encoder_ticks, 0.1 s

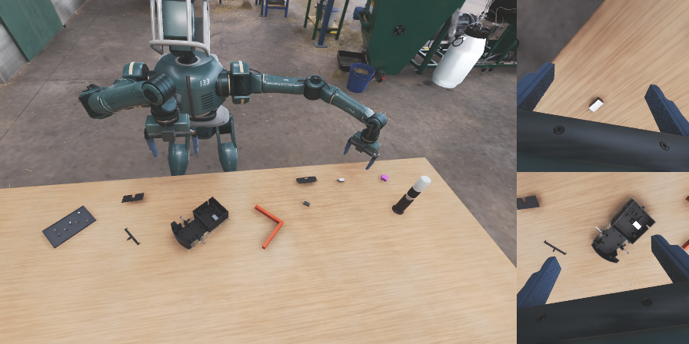R joints 110 9 -74 63 -80 115 -120, 493 -33 321, 0 0 -100, 0 100 0, 110. L joints 110 76 -122 42 -77 86 87, 373 715 85, 0 -1 -100, 84 54 0, 110. Torso joints 275. Base. Camera 1063 100 863, -64 15 -75, 16 99 6
3296,2146,1204,2768,1140,3356,678,110,3304,2911,661,2527,1167,3022,3036,110,275,0,0,2048

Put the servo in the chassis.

3296,2148,1205,2770,1140,3356,680,110,3306,2912,661,2530,1165,3022,3037,110,275,14,33,2049
